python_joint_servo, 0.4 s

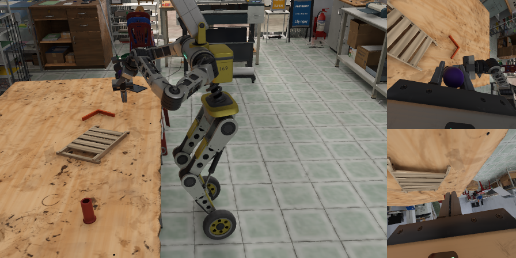R joints 66 41 -73 99 -73 52 -46, 450 -13 911, 0 78 -62, -100 0 0, 2. L joints 77 50 -56 121 80 -71 62, 458 84 1063, 46 -55 -70, -26 -83 49, 32. Torso joints 371. Base. Camera 433 1784 1664, -17 -87 -47, -98 20 -2
right.servo_j([1.147, 0.710, -1.282, 1.727, -1.280, 0.915, -0.806])
right.gripper.move(0.002)
left.servo_j([1.337, 0.864, -0.984, 2.111, 1.389, -1.236, 1.077])
left.gripper.move(0.032)
torso.move(0.371)
base.move(0.000, 0.000, 0.000)

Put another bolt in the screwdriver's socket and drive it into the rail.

right.servo_j([1.142, 0.709, -1.279, 1.725, -1.277, 0.908, -0.814])
right.gripper.move(0.016)
left.servo_j([1.337, 0.862, -0.986, 2.109, 1.390, -1.237, 1.076])
left.gripper.move(0.000)
